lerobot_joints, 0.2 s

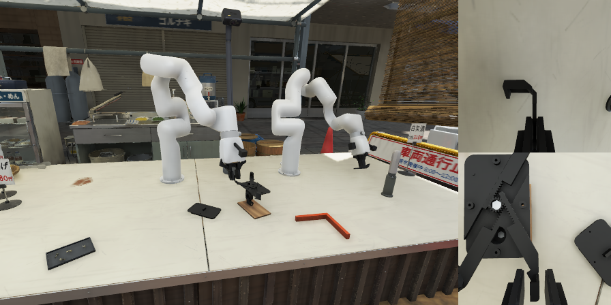R joints 42 -14 5 155 -20 25 47, 341 -56 130, 31 8 -95, 29 -96 1, 21. L joints 12 -27 -103 143 1 31 -5, 140 730 69, 46 0 -89, 89 -2 46, 2. Camera 1206 -245 491, -94 18 -29, 18 98 2
{"right_j1.pos": 41.5, "right_j2.pos": -14.4, "right_j3.pos": 5.0, "right_j4.pos": 155.2, "right_j5.pos": -20.2, "right_j6.pos": 24.6, "right_j7.pos": 47.1, "right_grip.pos": 24, "left_j1.pos": 11.9, "left_j2.pos": -27.4, "left_j3.pos": -103.3, "left_j4.pos": 143.5, "left_j5.pos": 0.7, "left_j6.pos": 31.1, "left_j7.pos": -4.5, "left_grip.pos": 3}

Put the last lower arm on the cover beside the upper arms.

{"right_j1.pos": 41.5, "right_j2.pos": -14.4, "right_j3.pos": 5.0, "right_j4.pos": 155.2, "right_j5.pos": -20.2, "right_j6.pos": 24.6, "right_j7.pos": 47.1, "right_grip.pos": 24, "left_j1.pos": 9.2, "left_j2.pos": -26.8, "left_j3.pos": -100.3, "left_j4.pos": 143.0, "left_j5.pos": 1.5, "left_j6.pos": 33.1, "left_j7.pos": -4.6, "left_grip.pos": 0}
